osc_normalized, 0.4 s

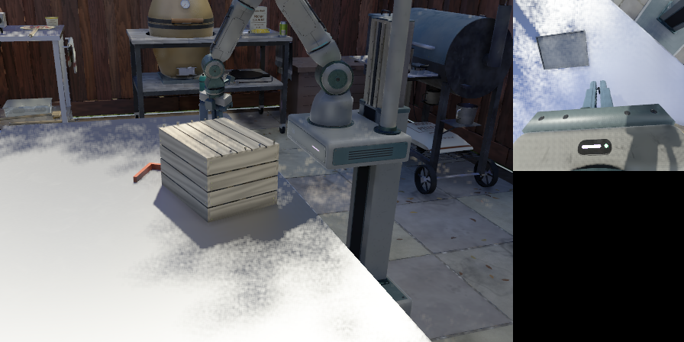R 417 -188 121, -13 -20 -97, -65 76 -7, 6. Base. Camera 855 1555 662, -30 -88 -37, -95 31 2

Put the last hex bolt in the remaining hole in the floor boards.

[0.112, 0.442, 0.352, -0.212, 0.182, 0.314, 1.00, 0.000, 0.000, 0.000]
